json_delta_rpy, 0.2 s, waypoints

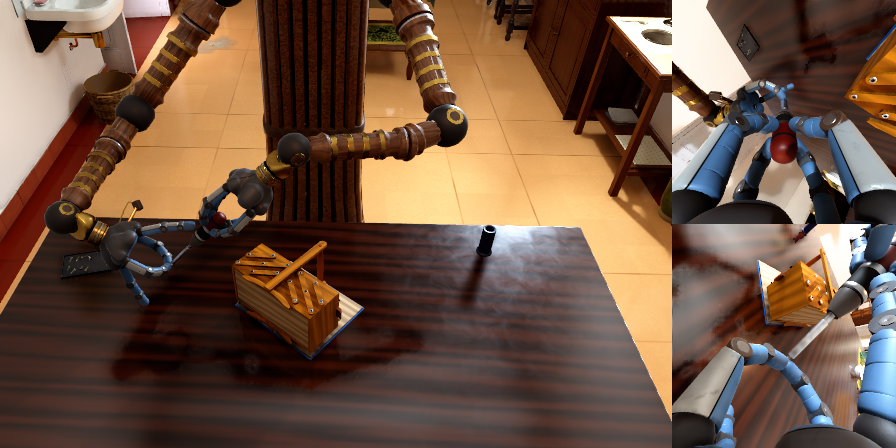R 691 -355 921, 5 84 -54, 98 6 19, 0, tips 0 -7 163, 138 0 164, 0 6 163, -138 0 164. L 659 -233 1043, 18 -72 -67, -34 59 -73, 28, tips 0 23 178, 23 0 177, 1 -24 178, -24 0 178. Base. Camera 1720 48 1982, -75 2 -66, 1 100 2

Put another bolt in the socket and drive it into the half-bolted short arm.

{"right": {"position": {"x": -0.2, "y": 0.3, "z": 0.3}, "thumb": {"thumb_x": 0.0, "thumb_y": 3.0, "thumb_z": -2.1}, "index": {"index_x": 0.1, "index_y": 0.0, "index_z": -0.1}, "middle": {"middle_x": 0.9, "middle_y": -4.0, "middle_z": -2.9}, "ring": {"ring_x": 0.4, "ring_y": 0.0, "ring_z": 0.4}}, "left": {"position": {"x": 0.6, "y": -0.3, "z": 0.9}, "rotation": {"roll": 1.9, "pitch": -5.9, "yaw": -6.2}, "grip": 0.07, "thumb": {"thumb_x": -3.0, "thumb_y": -26.0, "thumb_z": -17.0}, "index": {"index_x": -35.1, "index_y": 0.7, "index_z": -24.0}, "middle": {"middle_x": -1.1, "middle_y": 43.0, "middle_z": -32.0}, "ring": {"ring_x": 41.5, "ring_y": -3.0, "ring_z": -30.0}}, "base": {"forward": 0.1, "left": 0.1, "turn_left": 0.0}}
